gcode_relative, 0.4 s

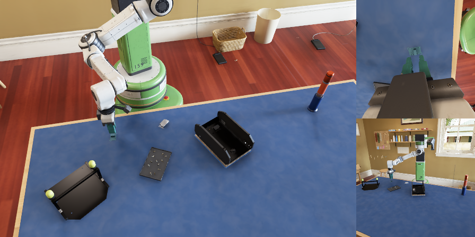R 637 -412 821, 0 0 -100, -92 40 0, 20. Base. Camera 1489 -558 1819, -57 33 -75, 49 87 0

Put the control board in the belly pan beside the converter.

G91 G1 X-2.8 Y-4.6 Z-15.2 A0.2 B0.0 C-0.6 S20.4
